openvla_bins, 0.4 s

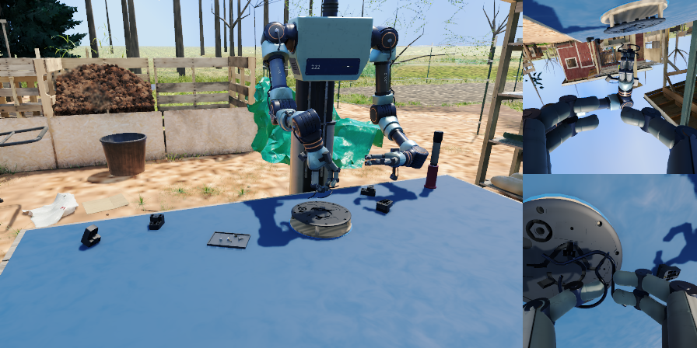R 221 48 1184, 36 87 34, 67 -49 55, 9, tips 0 -15 130, 12 12 130, -12 10 130. L 403 -47 1328, -90 8 -43, 44 9 -89, 22, tips 0 20 129, 12 -19 130, -12 -19 130. Base. Camera 1289, 0 -95 -32

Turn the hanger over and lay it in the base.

118 155 124 110 56 161 0 128 128 128 128 128 128 128 128 128 131 128 129 128 128 128 45 128 128 128 128 128 128 128 128 128 128 128 128
